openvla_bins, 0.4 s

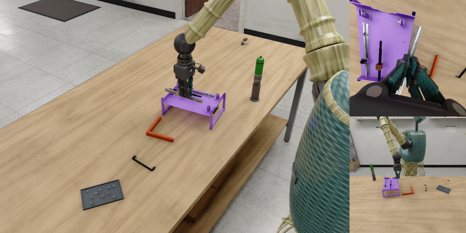R 48 -105 1414, 4 79 61, -55 52 -65, 6. Base. Camera 946, -3 -79 -61

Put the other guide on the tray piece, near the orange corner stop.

136 133 153 128 113 117 1 128 128 128
